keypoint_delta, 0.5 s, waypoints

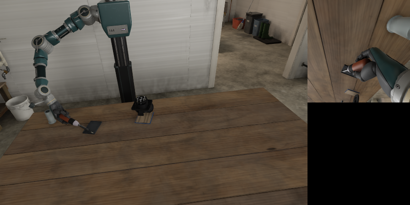R -566 696 898, 88 32 -35, -30 95 12, 26, tips 15 24 124, 24 65 125, 6 65 125, -10 43 56, -22 42 51. Base. Camera 761, -3 56 83, 100 6 0

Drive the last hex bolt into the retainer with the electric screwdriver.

R507518504493508493504480489t503532489i497484494m500484493r500500500l501499501 B500500500
